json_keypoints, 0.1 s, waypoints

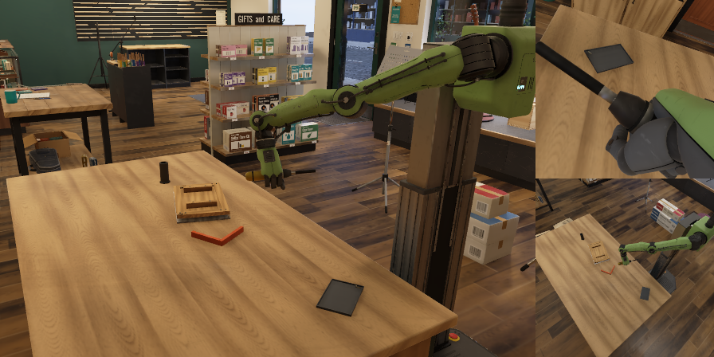R -301 -546 202, -20 21 -96, 90 -34 -26, 0, tips 35 65 102, 20 39 66, 5 38 66, -9 36 59. Base. Camera 905 -1274 750, -81 47 -34, 50 87 1
{"arm": {"points": [-276.9, -571.2, 317.0, -310.3, -543.0, 204.8, -292.2, -549.7, 199.5], "thumb": [35.0, 64.6, 102.2], "index": [20.3, 39.1, 66.2], "middle": [5.4, 38.1, 65.8], "ring": [-9.5, 35.6, 59.4]}, "base": [0.0, 0.0, 0.000]}

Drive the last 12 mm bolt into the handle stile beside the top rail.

{"arm": {"points": [-276.8, -571.4, 318.2, -310.1, -543.3, 205.9, -292.0, -550.0, 200.7], "thumb": [34.7, 65.4, 101.7], "index": [20.4, 47.0, 57.1], "middle": [5.3, 46.1, 59.8], "ring": [-9.9, 42.9, 52.9]}, "base": [85.7, 0.0, 0.000]}
